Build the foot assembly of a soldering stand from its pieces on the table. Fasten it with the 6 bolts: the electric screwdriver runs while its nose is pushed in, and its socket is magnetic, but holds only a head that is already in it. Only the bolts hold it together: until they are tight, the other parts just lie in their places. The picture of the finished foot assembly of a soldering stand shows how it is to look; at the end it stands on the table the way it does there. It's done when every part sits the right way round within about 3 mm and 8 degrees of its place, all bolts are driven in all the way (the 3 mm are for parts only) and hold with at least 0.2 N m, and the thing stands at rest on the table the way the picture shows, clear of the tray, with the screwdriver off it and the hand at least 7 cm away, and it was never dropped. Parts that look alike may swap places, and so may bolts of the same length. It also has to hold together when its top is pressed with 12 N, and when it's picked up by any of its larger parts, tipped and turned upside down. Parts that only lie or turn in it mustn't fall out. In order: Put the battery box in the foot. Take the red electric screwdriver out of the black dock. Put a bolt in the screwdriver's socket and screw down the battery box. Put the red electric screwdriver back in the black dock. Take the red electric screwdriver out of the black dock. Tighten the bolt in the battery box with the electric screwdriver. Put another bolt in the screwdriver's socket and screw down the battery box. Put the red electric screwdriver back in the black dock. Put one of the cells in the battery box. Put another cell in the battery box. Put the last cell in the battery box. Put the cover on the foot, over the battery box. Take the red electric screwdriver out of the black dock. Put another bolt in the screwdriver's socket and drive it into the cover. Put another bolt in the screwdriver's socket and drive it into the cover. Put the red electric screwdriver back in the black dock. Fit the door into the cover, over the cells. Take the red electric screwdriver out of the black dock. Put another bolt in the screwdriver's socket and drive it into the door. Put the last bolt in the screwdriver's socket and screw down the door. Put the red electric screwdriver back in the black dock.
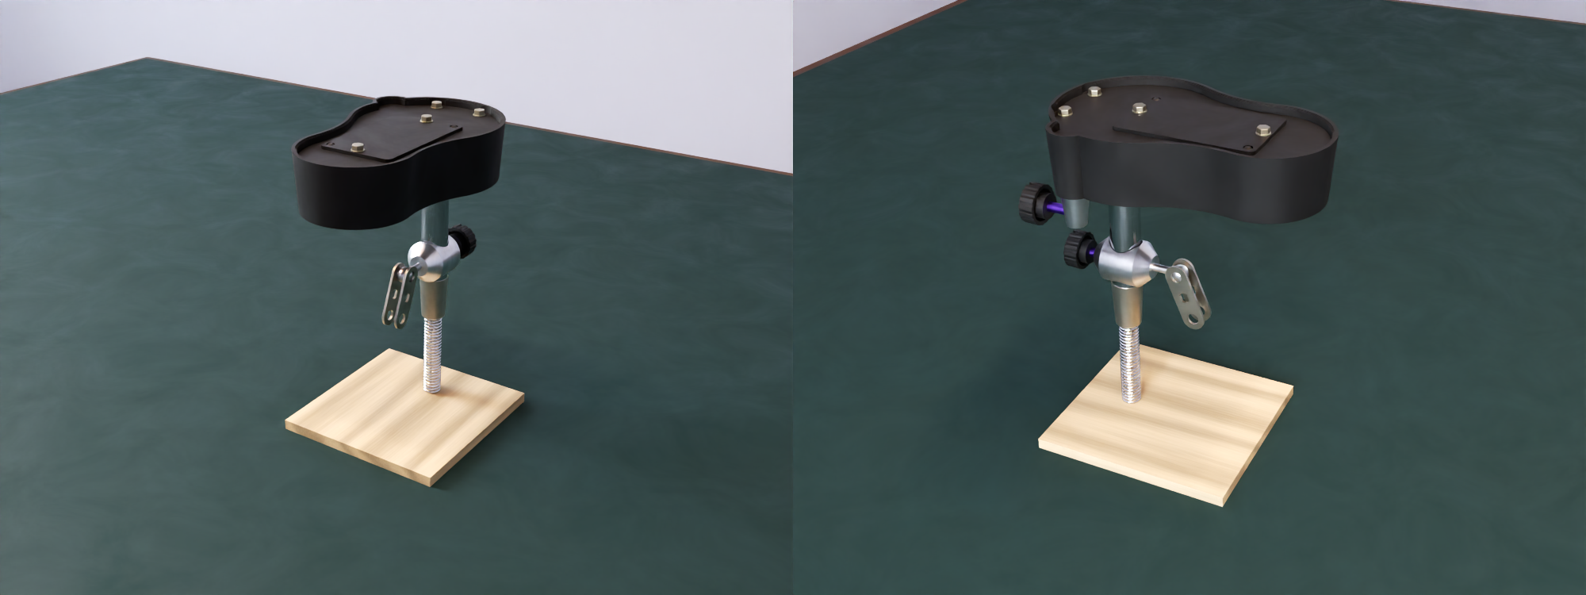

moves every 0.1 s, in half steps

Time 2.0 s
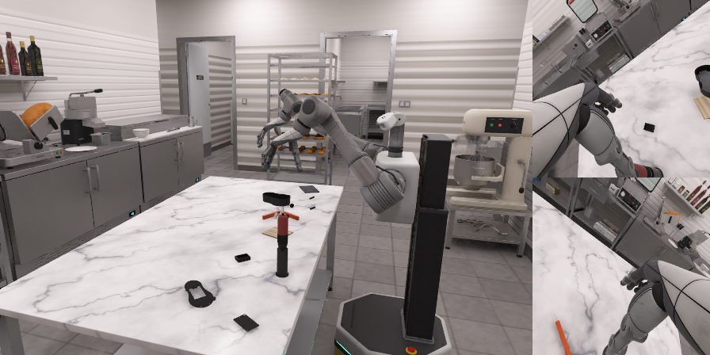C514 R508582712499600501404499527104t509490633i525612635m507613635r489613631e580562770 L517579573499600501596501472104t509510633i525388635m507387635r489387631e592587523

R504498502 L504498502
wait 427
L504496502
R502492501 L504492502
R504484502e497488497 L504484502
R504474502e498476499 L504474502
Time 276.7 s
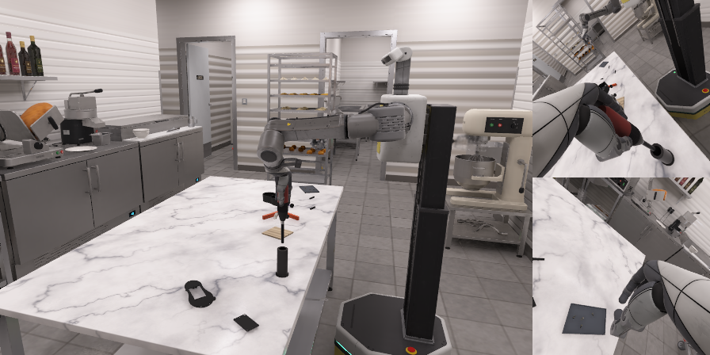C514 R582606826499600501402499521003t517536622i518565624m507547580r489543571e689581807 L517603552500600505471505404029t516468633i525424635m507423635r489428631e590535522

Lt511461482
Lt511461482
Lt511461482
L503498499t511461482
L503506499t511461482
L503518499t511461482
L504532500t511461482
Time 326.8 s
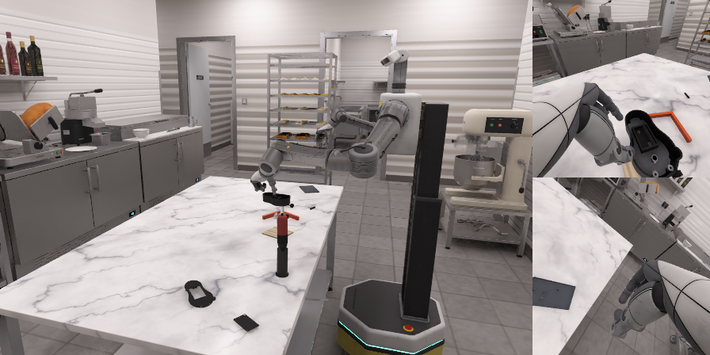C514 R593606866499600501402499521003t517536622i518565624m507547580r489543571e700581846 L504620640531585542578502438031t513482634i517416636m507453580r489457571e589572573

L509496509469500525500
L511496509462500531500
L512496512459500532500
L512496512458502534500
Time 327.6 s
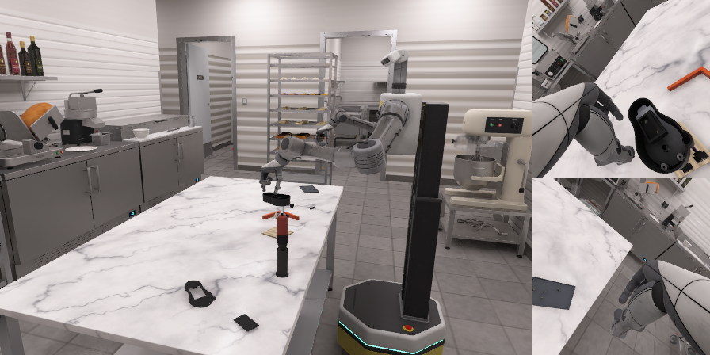C514 R593606866499600501402499521003t517536622i518565624m507547580r489543571e700581847 L506619642490599489577501437031t513482634i517416636m507453580r489457571e593569570

L505498504482500516500
L504500502490500508500
hold
hold
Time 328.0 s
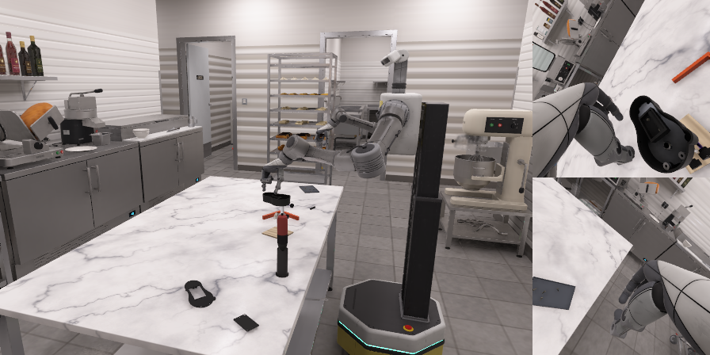C514 R593606866499600501402499521003t517536622i518565624m507547580r489543571e700581847 L506619643482596480577501437031t513482634i517416636m507453580r489457571e593572571

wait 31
Lt500498499i500502500
Lt503488494i500508501
Lt507473476i501521501
Lt508474460i502527499
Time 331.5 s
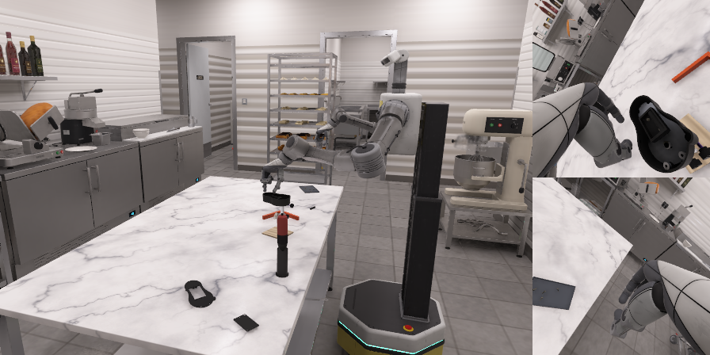C514 R593606866499600501402499521003t517536622i518565624m507547580r489543571e700581847 L506619642482596480577501437011t516467626i517425637m507453580r489457571e592572571

Lt506485464
Lt502498480
Lt501500491i500505499
hold
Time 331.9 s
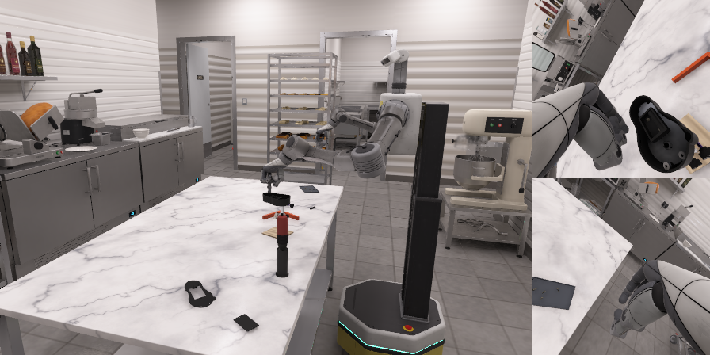C514 R593606866499600501402499521003t517536622i518565624m507547580r489543571e700581847 L506619642482596480577501437000t522452590i519446635m507453580r489457571e592572571

Lt500500497
hold
L504500500502500501500
L510504502515502505500
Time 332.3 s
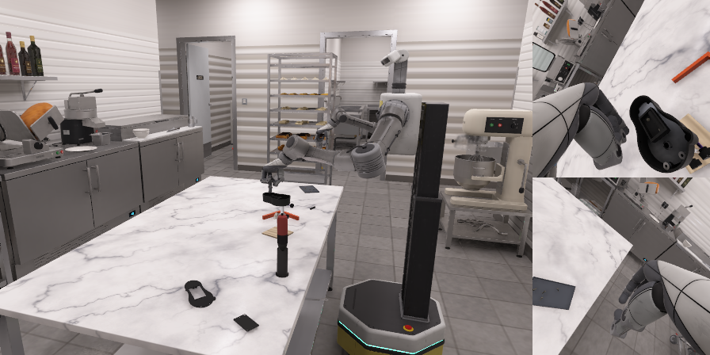C514 R593606866499600501402499521003t517536622i518565624m507547580r489543571e700581847 L506619643482596480577502437000t522453587i519449634m507453580r489457571e593572571

L518510508532504512500
L525514513545506518500
L528518515550506520500
L527520514550506520500
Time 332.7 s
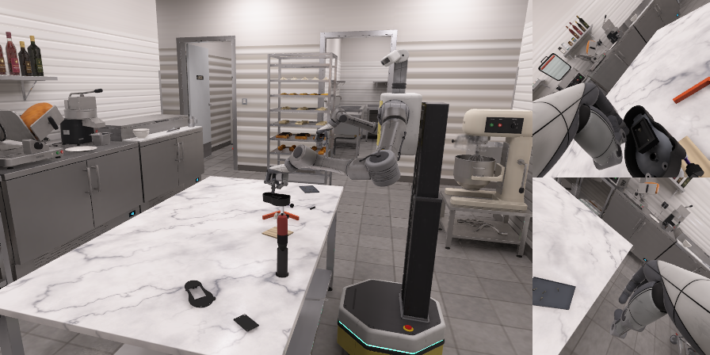C514 R593606866499600501402499521003t517536622i518565624m507547580r489543571e700581846 L510622646472596509573527438000t522453587i519449634m507453580r489457571e607580568

L523522512545506518500
L516520507530504511500
L508518501
L502512501
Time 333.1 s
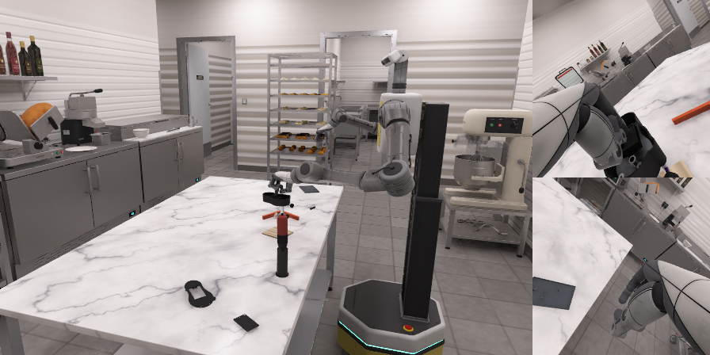C514 R593606866499600501402499521003t517536622i518565624m507547580r489543571e700581847 L513626649465589529569546444000t522453587i519449634m507453580r489457571e618588569

L502508501
hold
hold
hold
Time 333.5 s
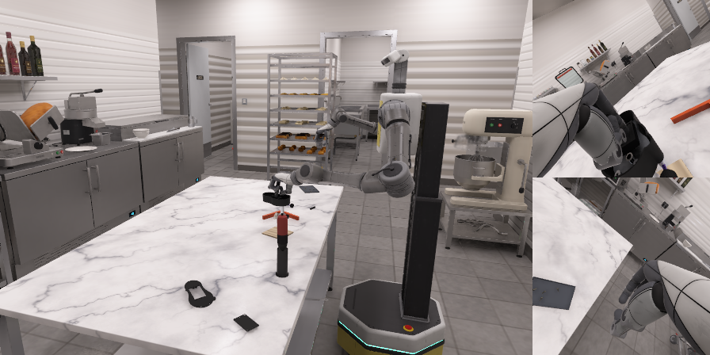C514 R593606866499600501402499521003t517536622i518565624m507547580r489543571e700581847 L513627649465589530569546444000t522453587i519449634m507453580r489457571e618589569

hold
hold
hold
L503500499
L502502501
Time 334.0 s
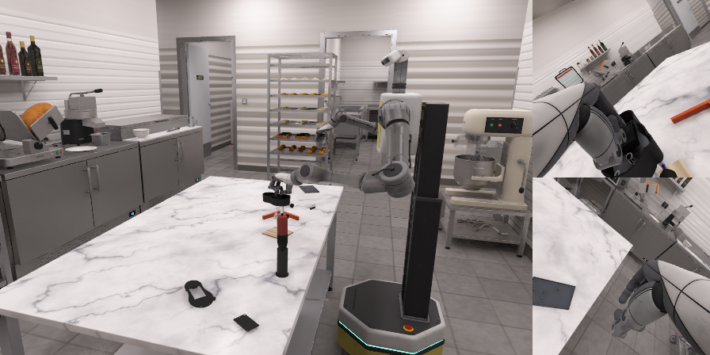C514 R593606866499600501402499521003t517536622i518565624m507547580r489543571e700581847 L513627649465589530569546444000t522453587i519449634m507453580r489457571e618589569

hold
hold
hold
hold
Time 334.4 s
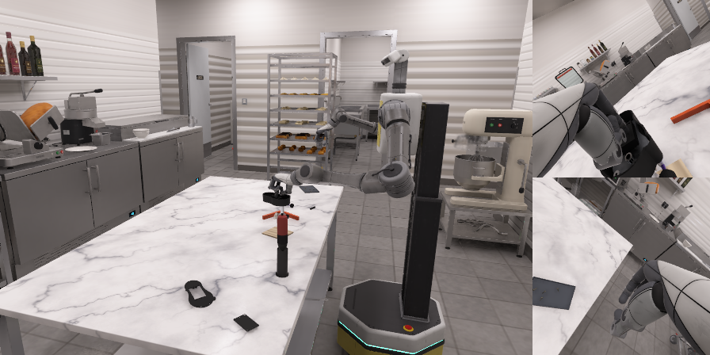C514 R593606866499600501402499521003t517536622i518565624m507547580r489543571e700581847 L513628649465589530569546444000t522453587i519449634m507453580r489457571e618589570

hold
hold
Li500498501
L501500498
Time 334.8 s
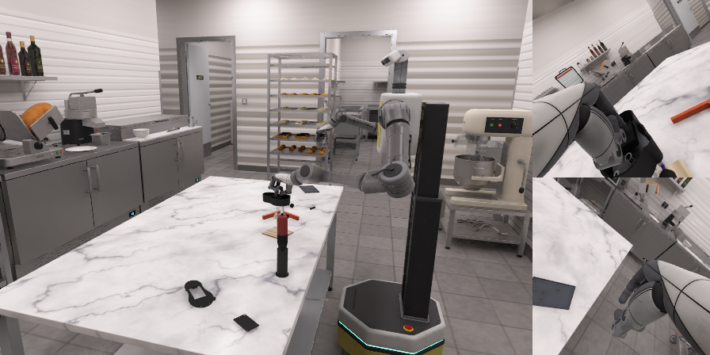C514 R593606866499600501402499521003t517536622i518565624m507547580r489543571e700581847 L513628649465589530569546444000t522453587i519448634m507453580r489457571e618589570

L501502498
L499502497
L499502497
L499502497
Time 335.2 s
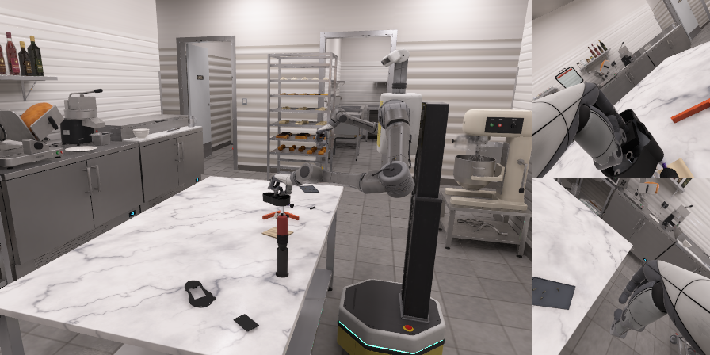C514 R593606866499600501402499521003t517536622i518565624m507547580r489543571e700581847 L512628649465589530569546444000t522453587i519447635m507453580r489457571e618589570

L500500496i500501500
L500496496
L502492496
L501488498
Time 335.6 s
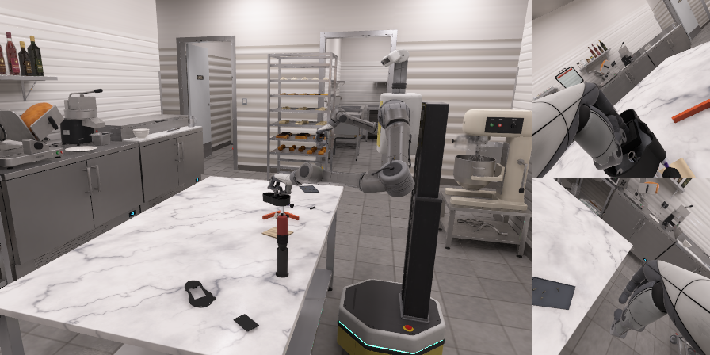C514 R593606866499600501402499521003t517536622i518565624m507547580r489543571e700581847 L512627648465589530569546444000t522453587i519449634m507453580r489457571e618588569

L501484498
L501476498
L497472497501500494500
L487476490504504477500
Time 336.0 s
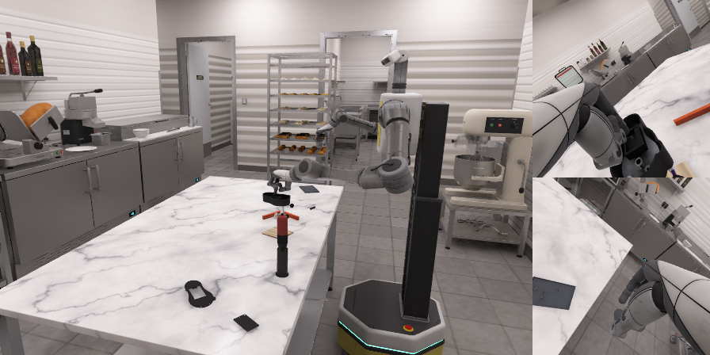C514 R593606866499600501402499521003t517536622i518565624m507547580r489543571e700581847 L512623648468590530570544444000t522453587i519449634m507453580r489457571e616584568

L477484483507508464500
L475490478507508459500
L476492471506506461500e416362497
L474490466505504460500e433416513
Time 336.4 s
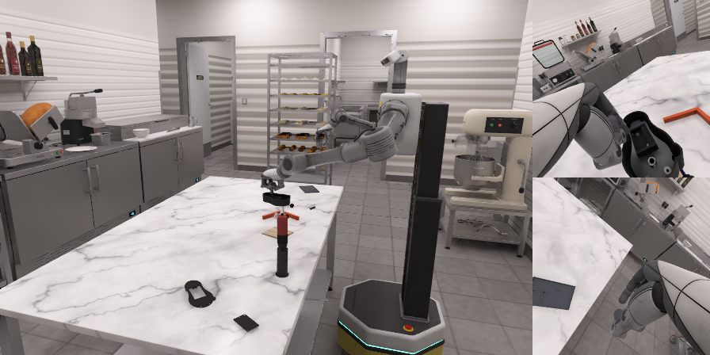C514 R592606866499600501402499521003t517536622i518565624m507547580r489543571e700581847 L507622643495593536577526442000t522453587i519449634m507453580r489457571e598556564

L473488468505506454500
L475486473509508451500
L477488479510510454500
L483492484507508466500
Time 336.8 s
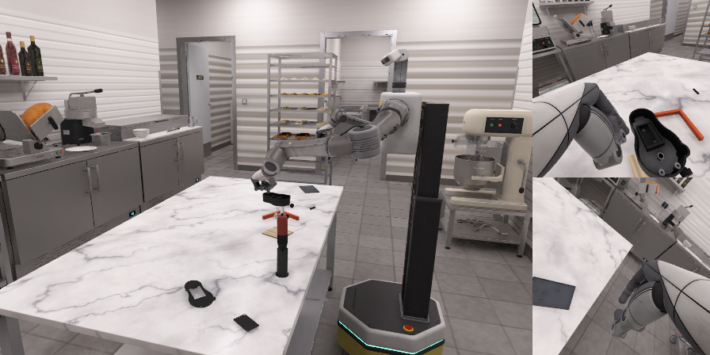C514 R593606866499600501402499521003t517536622i518565624m507547580r489543571e700581846 L502620638527587541579505438000t522453587i519449634m507453580r489457571e587555569

hold
hold
hold
L503498499
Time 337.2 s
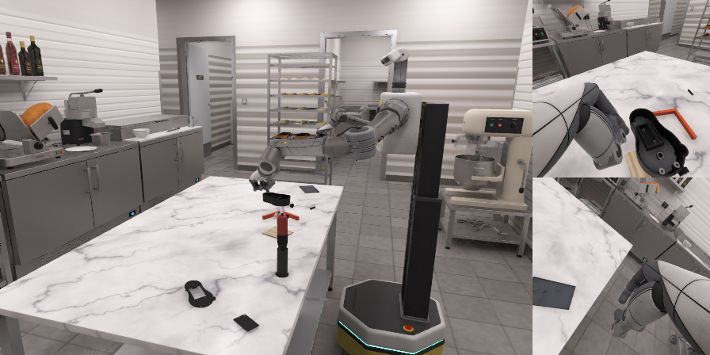C514 R593606866499600501402499521003t517536622i518565624m507547580r489543571e700581846 L502619638531586541578502438000t522453587i519449634m507453580r489457571e585556571

hold
hold
hold
hold
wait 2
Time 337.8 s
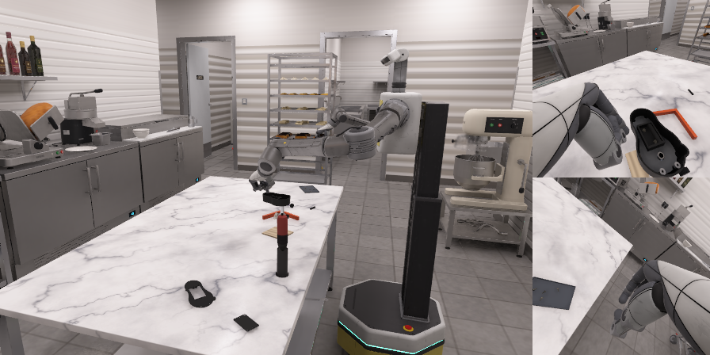C514 R593606866499600501402499521003t517536622i518565624m507547580r489543571e700581846 L502619638531586541578501438000t522453587i519449634m507453580r489457571e585557571

hold
hold
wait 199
B500504500
B500510500
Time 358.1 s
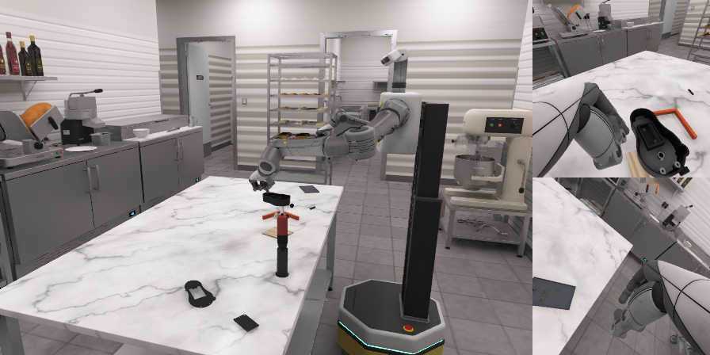C514 R593607866499600500402499521003t517536622i518565624m507547580r489543571e700581846 L502619637531586540578501438000t522453587i519449634m507453580r489457571e584557571

B500517500
B500524500
B500531499
B500537499
